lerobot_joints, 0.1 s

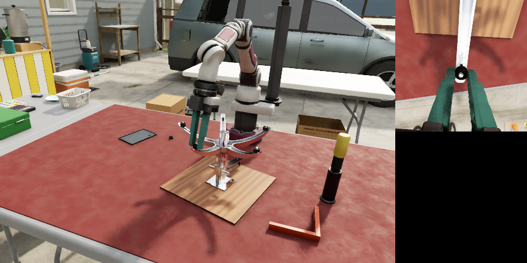R joints 2 42 63 -25 74 -4, 550 -33 209, 19 -6 -98, 30 95 0, 18. Camera 1217 218 557, -86 -32 -40, -36 93 3
{"j1.pos": 1.9, "j2.pos": 42.3, "j3.pos": 63.1, "j4.pos": -24.6, "j5.pos": 74.4, "j6.pos": -3.8, "grip.pos": 22}

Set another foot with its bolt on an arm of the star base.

{"j1.pos": 2.0, "j2.pos": 42.3, "j3.pos": 62.9, "j4.pos": -24.7, "j5.pos": 74.5, "j6.pos": -3.9, "grip.pos": 12}
